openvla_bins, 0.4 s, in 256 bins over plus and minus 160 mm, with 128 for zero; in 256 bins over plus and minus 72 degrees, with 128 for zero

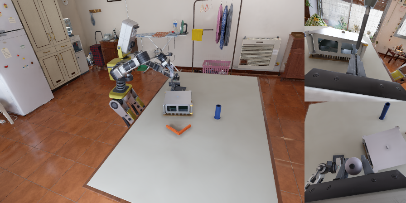R 184 -275 1565, 64 71 29, -21 52 -83, 35. L 197 -123 1684, -28 60 -75, -95 -8 29, 2. Base. Camera 873, -9 -85 -52

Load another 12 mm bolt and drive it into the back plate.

131 128 138 128 128 128 34 128 128 128 128 128 128 9 128 128 128
